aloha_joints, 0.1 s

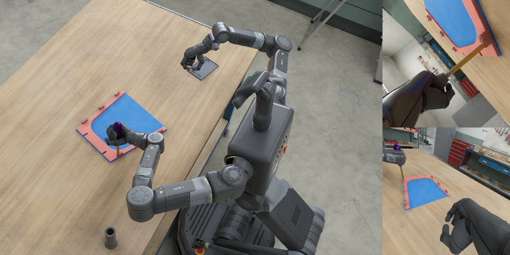R joints 82 78 -56 115 101 -66 22, 452 -274 193, -13 32 -94, 93 36 0, 0, tips 17 36 106, 19 58 108, 6 43 74, -10 40 66, -21 39 60. L joints 96 46 -103 120 -2 -80 7, 598 226 160, 72 69 -10, -67 72 17, 0, tips 36 -63 103, 20 -35 70, 5 -35 71, -9 -30 66, -21 -29 65. Torso joints 186. Base. Camera 1 1030 1631, 17 -57 -80, -89 -44 12
[1.674, 0.811, -1.803, 2.098, -0.027, -1.394, 0.116, 0.00, 0.036, -0.063, 0.103, 0.020, -0.035, 0.070, 0.005, -0.035, 0.071, -0.009, -0.030, 0.066, -0.021, -0.029, 0.065, 1.427, 1.369, -0.981, 2.007, 1.755, -1.149, 0.377, 0.00, 0.017, 0.036, 0.106, 0.019, 0.058, 0.108, 0.006, 0.043, 0.074, -0.010, 0.040, 0.066, -0.021, 0.039, 0.060, 0.186, 0.000, 0.000, 0.000]

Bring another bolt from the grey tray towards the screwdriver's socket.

[1.668, 0.812, -1.803, 2.098, -0.028, -1.393, 0.120, 0.00, 0.034, -0.065, 0.102, 0.021, -0.044, 0.057, 0.006, -0.044, 0.054, -0.011, -0.043, 0.052, -0.021, -0.040, 0.048, 1.427, 1.368, -0.982, 2.007, 1.754, -1.149, 0.377, 0.00, 0.017, 0.036, 0.106, 0.018, 0.058, 0.108, 0.006, 0.043, 0.074, -0.010, 0.040, 0.066, -0.021, 0.039, 0.060, 0.186, 0.000, 0.000, 0.000]
